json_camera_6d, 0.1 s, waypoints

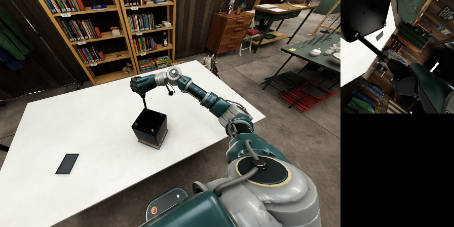R -196 -150 578, -85 -32 41, -50 74 -45, 0, tips 36 65 102, 20 35 72, 5 34 72, -9 30 68, -20 28 67. Base. Head -25 52. Camera 714, 0 -61 -79
{"arm": {"position": [-0.196, -0.150, 0.578], "rotation": [0.162, 0.585, 0.795, -0.498, 0.744, -0.445], "gripper": 0.000, "thumb": [0.036, 0.065, 0.102], "index": [0.020, 0.035, 0.072], "middle": [0.005, 0.034, 0.072], "ring": [-0.009, 0.030, 0.068], "little": [-0.020, 0.028, 0.067]}, "base": [0.000, 0.000, 0.000], "head": [-0.441, 0.909]}

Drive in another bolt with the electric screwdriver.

{"arm": {"position": [-0.196, -0.148, 0.582], "rotation": [0.157, 0.568, 0.808, -0.497, 0.752, -0.432], "gripper": 0.000, "thumb": [0.034, 0.074, 0.097], "index": [0.020, 0.042, 0.053], "middle": [0.005, 0.044, 0.052], "ring": [-0.010, 0.041, 0.047], "little": [-0.021, 0.039, 0.047]}, "base": [0.000, 0.000, 0.000], "head": [-0.445, 0.909]}
